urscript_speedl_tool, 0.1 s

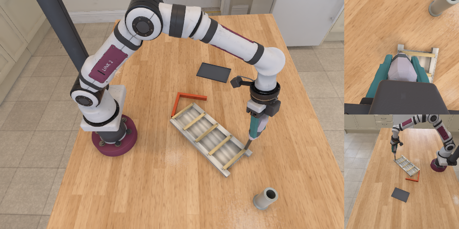R 228 563 321, 13 98 -16, -77 0 -64, 33. Camera 1489, -5 82 57, 100 6 0

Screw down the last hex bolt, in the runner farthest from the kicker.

speedl(in_tool([-0.001, 0.000, 0.007, 0.00, 0.00, 0.00]), a=5)
rq_move(181)
